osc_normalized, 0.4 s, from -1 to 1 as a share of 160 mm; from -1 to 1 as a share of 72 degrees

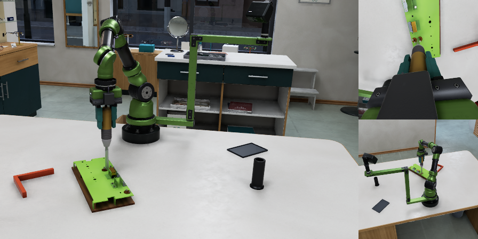R 419 -26 199, 0 0 -100, 53 -85 0, 34. Camera 1586 345 612, -95 -10 -31, -12 99 4

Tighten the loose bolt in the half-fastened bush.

[-0.001, -0.001, 0.013, 0.000, 0.000, 0.000, 1.00]
